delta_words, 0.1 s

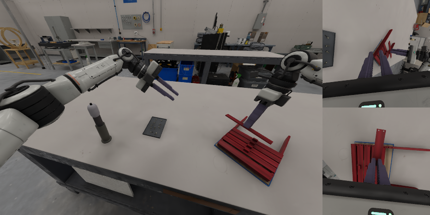R 381 331 343, -16 99 -4, 84 16 52, 7. L 59 244 446, 79 61 -5, 61 -77 17, 19. Base. Camera 442, 0 57 82, 100 0 0

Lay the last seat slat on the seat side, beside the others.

R right 43 down 17 near 11 tipaway 2 ccw 4 tipright 6 close 7 L right 0 B500500500
